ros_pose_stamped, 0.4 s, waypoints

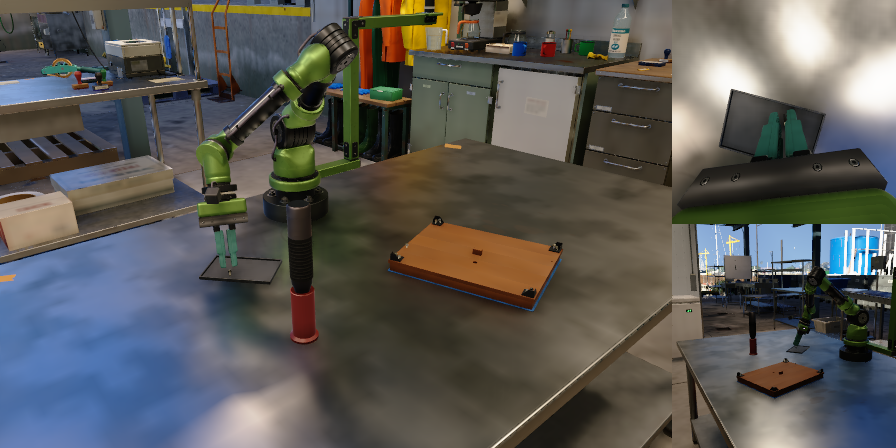R 195 -303 33, 34 -15 -93, -40 -92 0, 11. Camera 1079 -730 534, -71 57 -40, 63 78 -2
pose: {position: {x: 0.1947, y: -0.3029, z: 0.0332}, orientation: {x: 0.961, y: -0.201, z: 0.183, w: 0.039}}
gripper: {position: 0.0110}

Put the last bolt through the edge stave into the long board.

pose: {position: {x: 0.1966, y: -0.3036, z: 0.0212}, orientation: {x: 0.961, y: -0.201, z: 0.184, w: 0.040}}
